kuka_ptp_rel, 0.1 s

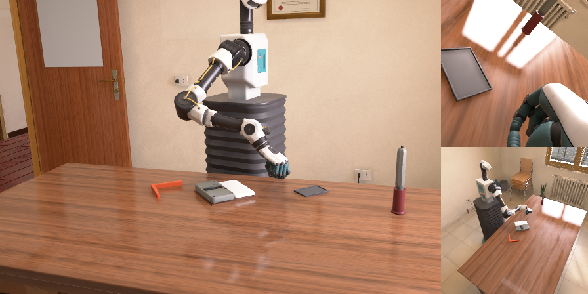R joints -25 53 109 34 -42 21, 363 -430 72, 0 0 -100, 100 3 0, 0, tips 18 39 106, 20 52 108, 7 44 66, -10 42 58, -21 41 53. Torso joints 405. Base. Camera 1128 -1979 653, -54 81 -25, 84 54 -4

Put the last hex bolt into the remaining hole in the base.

PTP_REL {A1 -1.14, A2 0.56, A3 0.25, A4 -2.67, A5 0.08, A6 4.77}
